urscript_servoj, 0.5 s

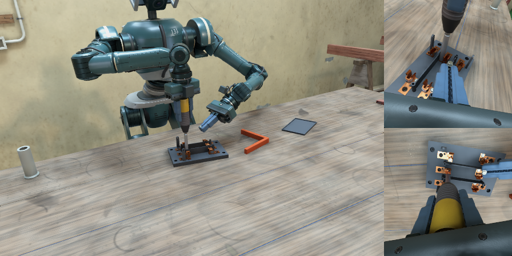R joints 89 24 -86 90 -91 94 -124, 479 -70 162, 0 0 -100, -18 98 0, 35. L joints 41 40 -57 102 -84 43 -48, 455 12 90, 14 -88 -45, -99 -16 0, 3. Torso joints 339. Base. Camera 1364 -434 529, -84 37 -40, 43 90 -6
servoj([1.5518, 0.4165, -1.4970, 1.5750, -1.5859, 1.6378, -2.1612]) # right
rq_move(175) # right
servoj([0.7189, 0.6941, -1.0029, 1.7809, -1.4577, 0.7495, -0.8408]) # left
rq_move(249) # left
set_torso([0.339])
set_base([0.000, 0.000, 0.0000])

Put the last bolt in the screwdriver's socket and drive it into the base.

servoj([1.5445, 0.4163, -1.5015, 1.5731, -1.5899, 1.6308, -2.1636]) # right
rq_move(208) # right
servoj([0.7169, 0.5852, -1.0537, 1.6902, -1.5265, 0.7085, -0.8368]) # left
rq_move(255) # left
